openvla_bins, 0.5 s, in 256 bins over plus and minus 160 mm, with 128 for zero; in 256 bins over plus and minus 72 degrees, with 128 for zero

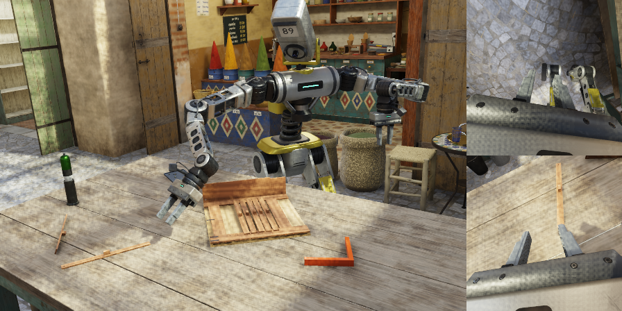R -207 190 1384, -59 77 -24, -60 -21 77, 49. L 595 -55 1779, 6 95 29, -98 12 -18, 32. Base. Camera 677, -6 -95 -30

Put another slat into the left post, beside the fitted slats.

96 144 139 126 141 137 123 128 128 128 128 128 128 74 128 128 128
